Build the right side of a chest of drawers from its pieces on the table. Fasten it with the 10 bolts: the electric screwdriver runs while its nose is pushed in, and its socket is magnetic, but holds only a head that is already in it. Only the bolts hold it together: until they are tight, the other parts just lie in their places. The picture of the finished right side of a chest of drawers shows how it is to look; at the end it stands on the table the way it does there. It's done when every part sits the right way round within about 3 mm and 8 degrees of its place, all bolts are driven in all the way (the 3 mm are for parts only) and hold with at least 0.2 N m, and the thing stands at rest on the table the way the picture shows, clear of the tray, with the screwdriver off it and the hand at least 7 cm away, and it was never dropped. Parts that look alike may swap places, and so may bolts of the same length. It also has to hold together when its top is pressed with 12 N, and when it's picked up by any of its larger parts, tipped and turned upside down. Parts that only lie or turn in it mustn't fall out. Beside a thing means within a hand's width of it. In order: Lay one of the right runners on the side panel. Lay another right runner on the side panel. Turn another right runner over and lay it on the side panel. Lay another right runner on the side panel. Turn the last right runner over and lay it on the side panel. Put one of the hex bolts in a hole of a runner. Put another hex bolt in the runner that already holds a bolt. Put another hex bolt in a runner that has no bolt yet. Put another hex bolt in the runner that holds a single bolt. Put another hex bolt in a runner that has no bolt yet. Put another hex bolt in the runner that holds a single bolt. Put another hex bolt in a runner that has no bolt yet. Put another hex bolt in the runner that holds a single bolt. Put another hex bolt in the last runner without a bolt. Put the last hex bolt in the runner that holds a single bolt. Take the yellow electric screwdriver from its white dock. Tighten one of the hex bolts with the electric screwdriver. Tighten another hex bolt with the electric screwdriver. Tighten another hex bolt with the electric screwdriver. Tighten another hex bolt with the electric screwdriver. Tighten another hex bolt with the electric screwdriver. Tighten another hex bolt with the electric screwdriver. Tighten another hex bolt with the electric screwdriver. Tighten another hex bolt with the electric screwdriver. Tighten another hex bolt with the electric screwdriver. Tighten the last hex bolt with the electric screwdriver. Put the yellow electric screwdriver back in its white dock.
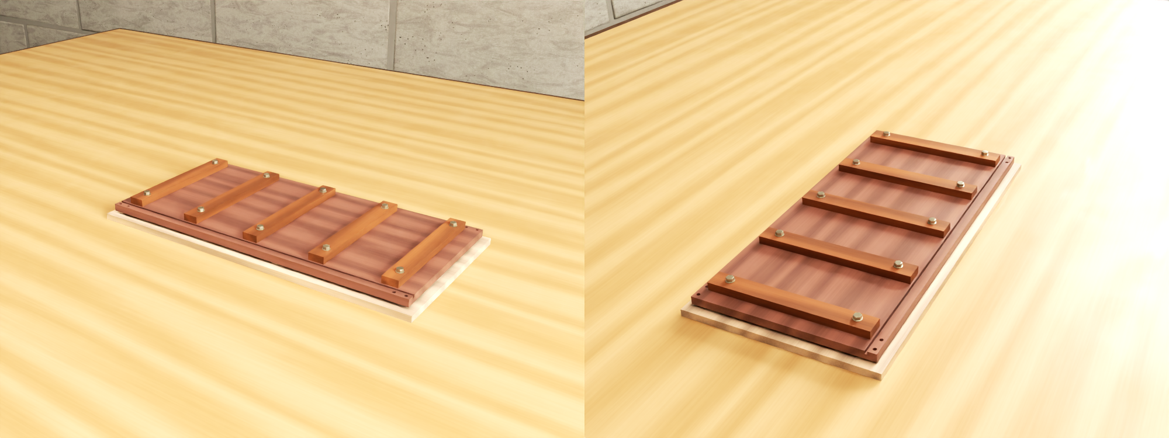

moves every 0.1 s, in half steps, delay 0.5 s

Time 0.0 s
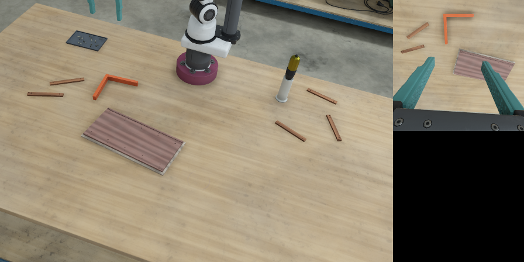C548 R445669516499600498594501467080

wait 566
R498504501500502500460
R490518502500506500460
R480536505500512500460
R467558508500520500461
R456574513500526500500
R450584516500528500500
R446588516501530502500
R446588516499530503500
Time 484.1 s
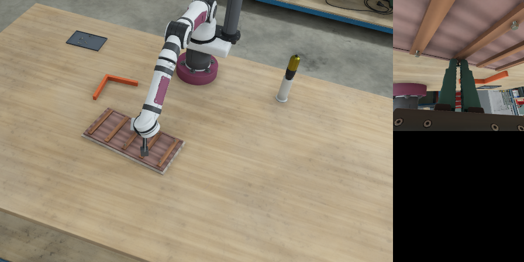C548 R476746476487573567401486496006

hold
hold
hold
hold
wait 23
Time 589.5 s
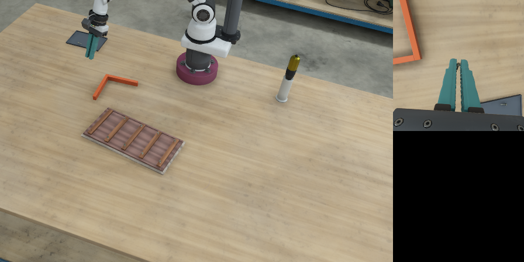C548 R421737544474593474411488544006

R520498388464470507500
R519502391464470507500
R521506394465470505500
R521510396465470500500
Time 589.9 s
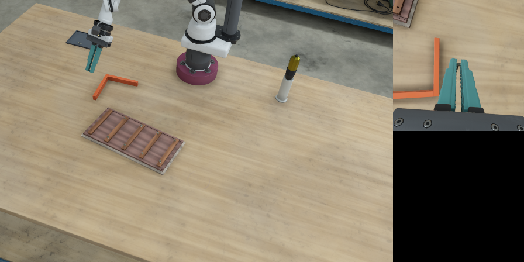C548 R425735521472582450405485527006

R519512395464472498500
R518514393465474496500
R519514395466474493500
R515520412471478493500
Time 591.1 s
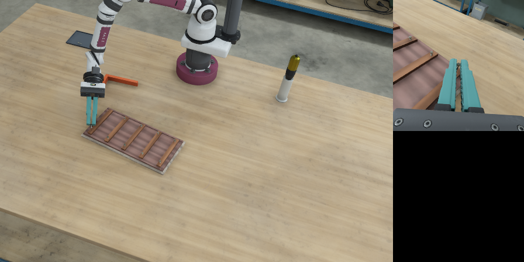C548 R436744466508538408401490487006

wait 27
R499502503
R497506503
R497506503
R498506501
R500506500
hold
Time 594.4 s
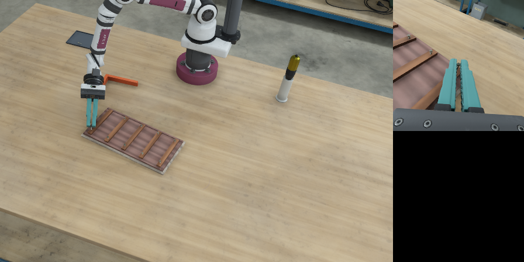C548 R435744466508538408401489487006

R501502497
R501502497
hold
R501502502
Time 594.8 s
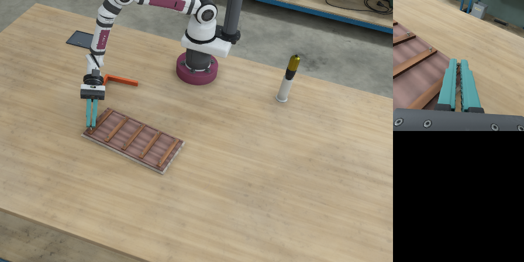C548 R435745466508538408401489487006

hold
R499500503
R498500501
R500502500
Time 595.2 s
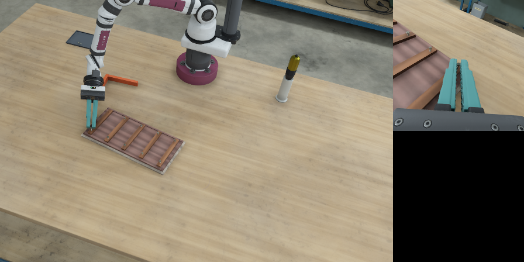C548 R435746466508538408401489487006

hold
hold
hold
hold
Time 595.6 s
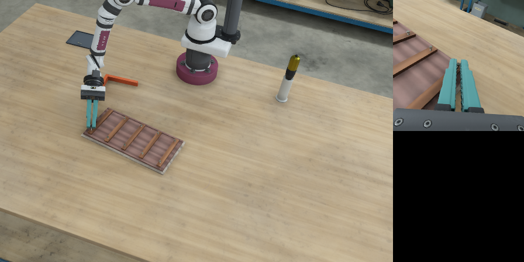C548 R435746466508538408401489487006

hold
hold
hold
hold
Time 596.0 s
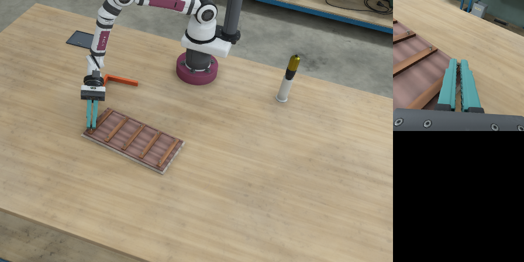C548 R435746466508538408401489487006

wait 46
R500502500
R500506500500500500515
R500506500500500500508
hold
hold
hold
R496486502503504501500
R494466505508512503497
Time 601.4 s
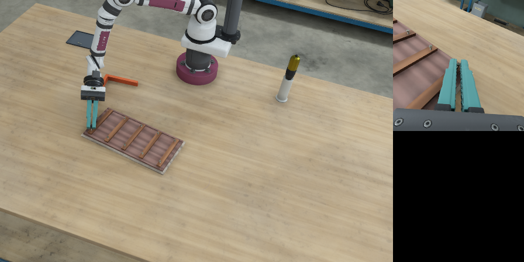C548 R435747466508538408401489487007

R475456522521520508507
R452454545533524509500
R437458565540526511500
R433462576542528510500
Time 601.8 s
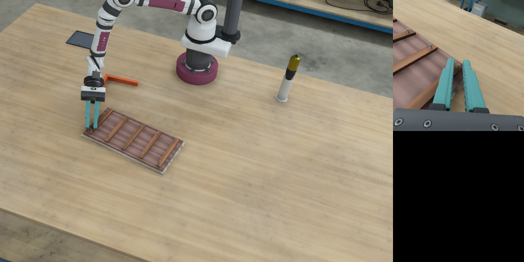C548 R435747466508539408401489487014

R434468582542530505500
R438472587540530502500
R442478590539532498500
R446484594536536497500
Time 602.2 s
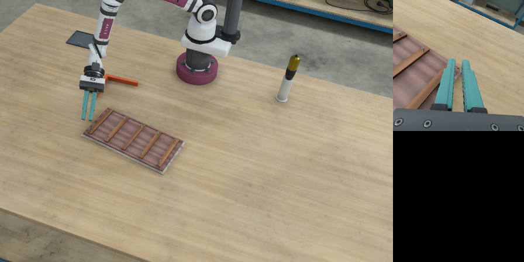C548 R427737475490556418401484501011

R447488596533538496500
R449492597530538493500
R454498602525540491500
R461502605520542491500
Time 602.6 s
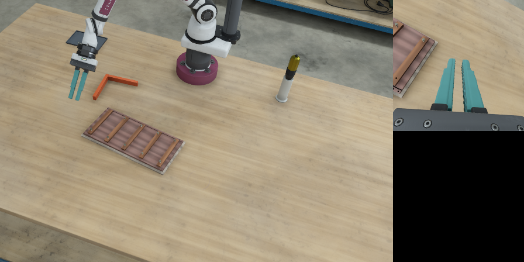C548 R416732490476574437403480514011

R468508609517544490500
R472512609515546489500
R477514609513548485500
R478514608512552484500
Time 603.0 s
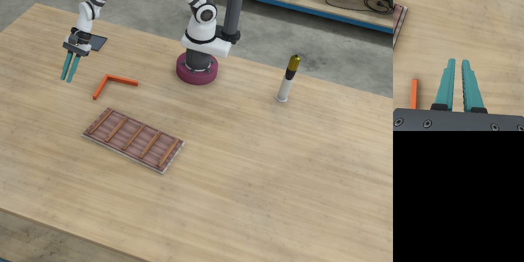C548 R406729511467587463408480535011

R484518610512558482500
R487522609511562480500
R489524603509564476500
R492524595506566475500
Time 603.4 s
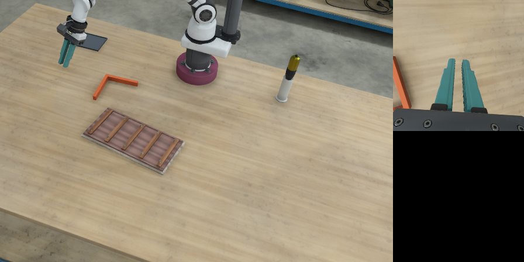C548 R400731532466592482421482559011

R496522589505566476500
R498520584502564475500
R501520576497564475500
R502522569496564476500
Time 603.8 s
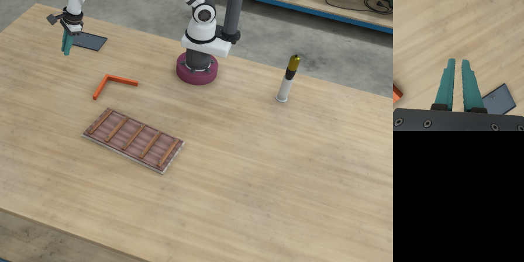C548 R397735556478598502454488588011

R505522566492564477500
R504520564488564479500
R504522564487562482500
R505528559486560484500
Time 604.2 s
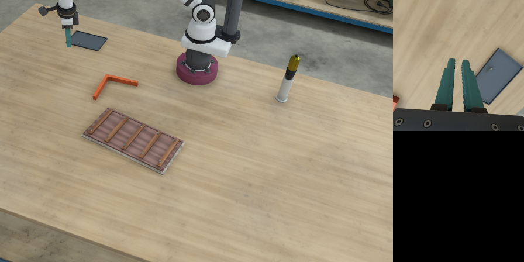C548 R397738571497600507490492599011

R502534543489544490500
R499540522493524494500
R497530508
R498514501500502500500
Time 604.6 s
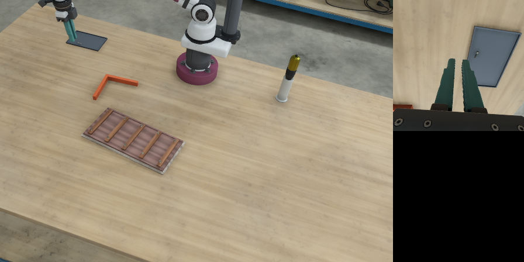C548 R398742583515599497535497593011

hold
R498500501
hold
R500500500
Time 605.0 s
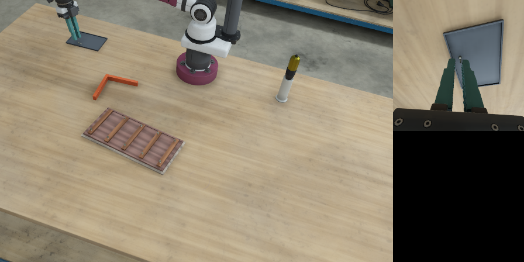C548 R398749590520597486559500581011

hold
hold
hold
hold
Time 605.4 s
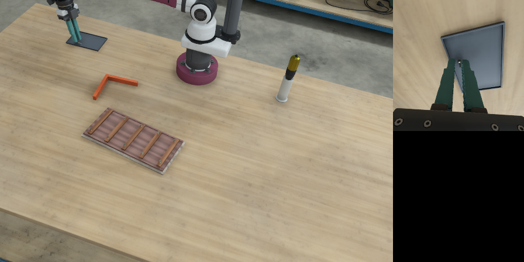C548 R397750590519597486559500580011

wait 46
R503508501
R505516502
R503514503
R502506504
R502502504
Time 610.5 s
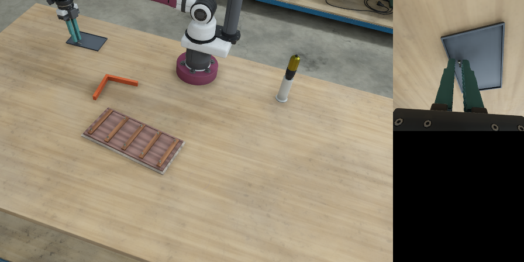C548 R397750590519597486559500581011

hold
R501502502
R501504502
hold
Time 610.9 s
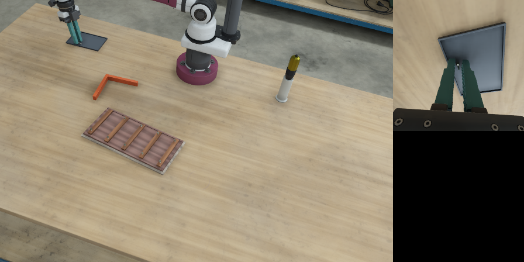C548 R398752591519597486559500581011

R500504500
R500504500500500500489
hold
hold
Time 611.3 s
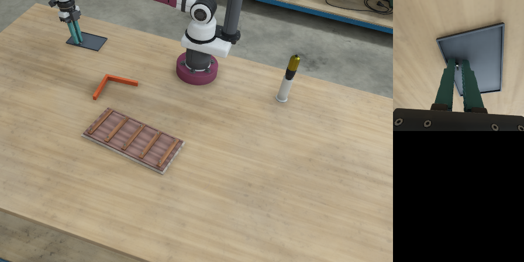C548 R399753591519597486559500581011

hold
hold
hold
hold
hold
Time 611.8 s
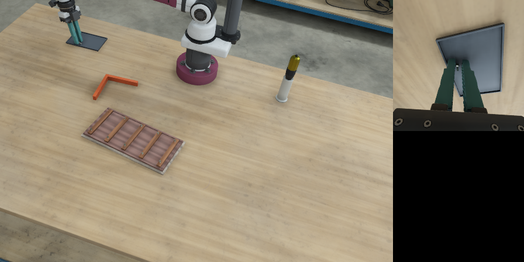C548 R398753591519597486559500581006

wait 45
R500492500501496502500
R498472496502490505500
R498450486504476514500
R498440470504458523500
R499440454500444529500
R502448442496438530500
R511458432493438529500
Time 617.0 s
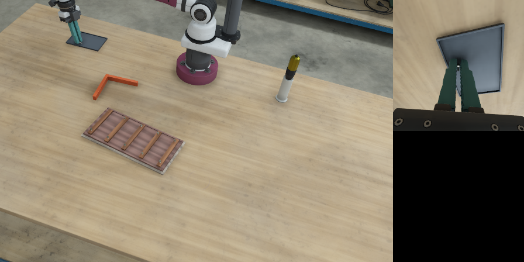C548 R398750591518598487557501582006

R519464421491438533500
R525470410486438533500
R529476399484440533500
R532482391480446533500
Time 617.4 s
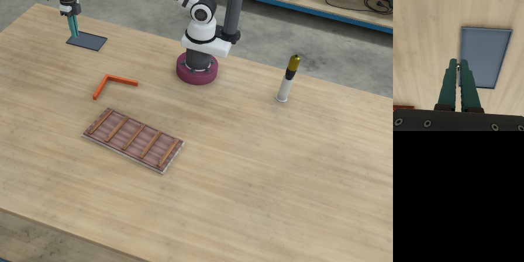C548 R398739583502600491523508597006

R535486388477452532500
R539490386476456528500
R542496387477458526500
R544500388475462527500
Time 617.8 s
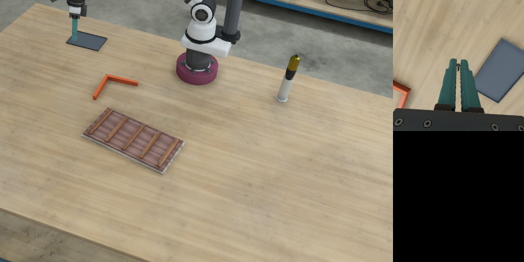C548 R404732562481596479471515594006

R547502389472466526500
R550506392472470526500
R556508396472474526500
R559510401471480524500
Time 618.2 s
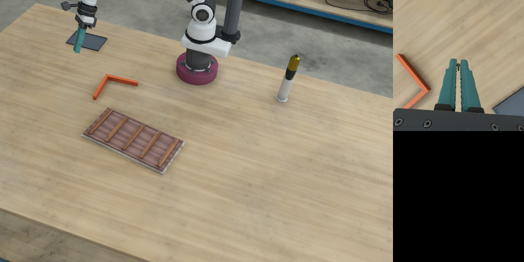C548 R411731542473588460444519580006

R562512404471486524500
R565516410471492524500
R567520415472500526500
R569524419474504525500
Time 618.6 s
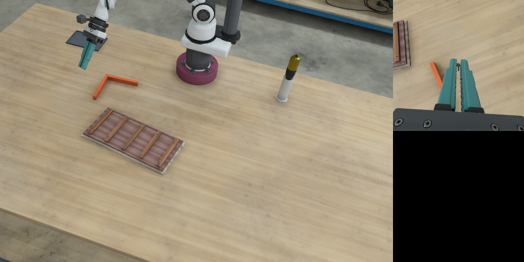C548 R421732520468573440425519563006

R568526426476506524500
R553532443480506520500
R531540466488506512500
R512534484494502505500
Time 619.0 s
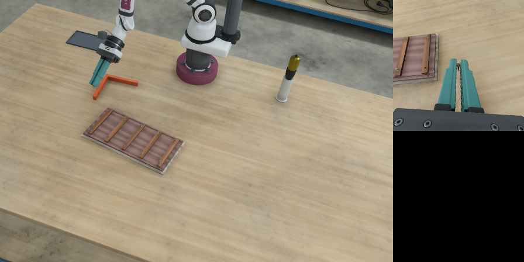C548 R435735501461554426418516555006

R505518496
hold
hold
hold
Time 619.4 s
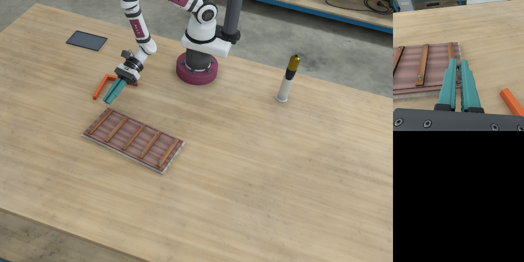C548 R445741489451539422419512557006

hold
hold
hold
hold
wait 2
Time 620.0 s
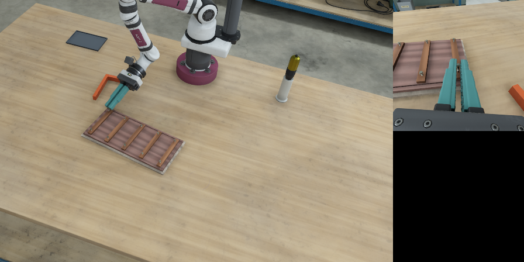C548 R446744488451538422419512557006

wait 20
R497502499
R497504499
R500506500
hold
R500504500
R500504500
R499504498
hold
R503502501
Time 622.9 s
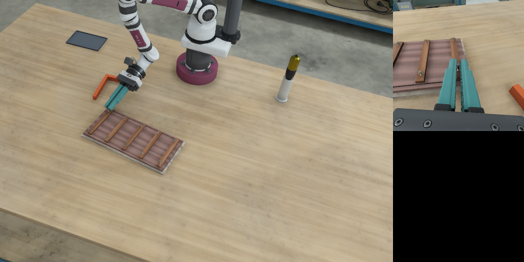C548 R446745488451538422419512557006

hold
R499500503
R496500502
R498502501
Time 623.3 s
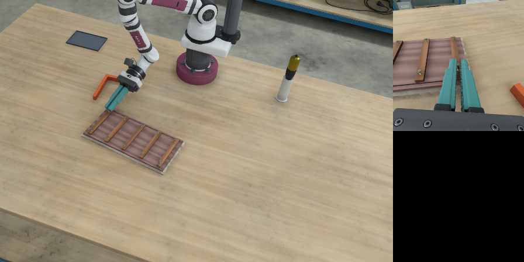C548 R446745488451538422419512557006

R500502500
hold
hold
hold
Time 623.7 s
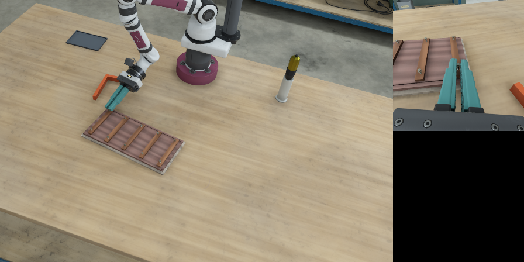C548 R446745488451538422419512557006

hold
hold
hold
hold
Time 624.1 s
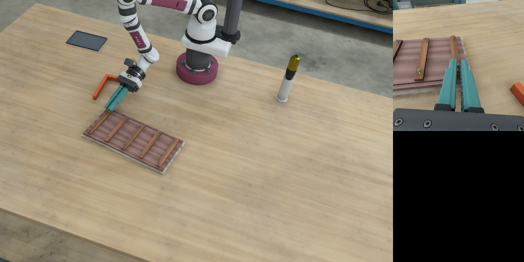C548 R446746488451538422419512557006

hold
hold
hold
hold
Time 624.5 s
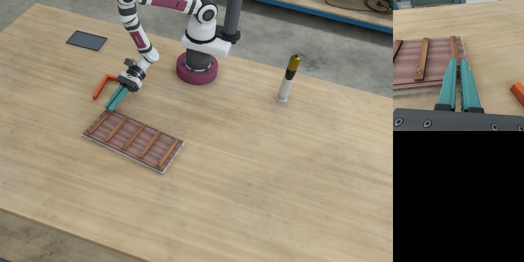C548 R446746488451538422419512557006

hold
hold
hold
hold
hold
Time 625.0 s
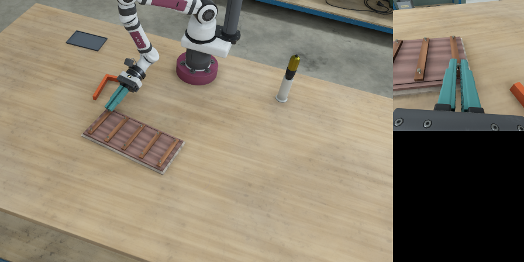C548 R446746488451538422419512557006

hold
hold
hold
hold
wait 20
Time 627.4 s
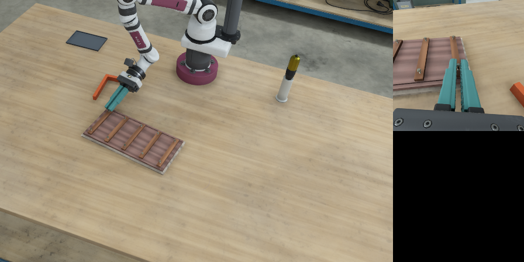C548 R446746488451538422419512557006

hold
hold
hold
hold
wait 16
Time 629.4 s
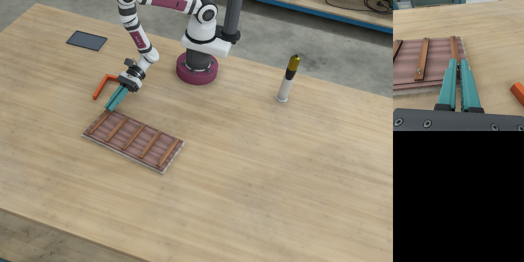C548 R446746488451538422419512557006

hold
hold
hold
hold
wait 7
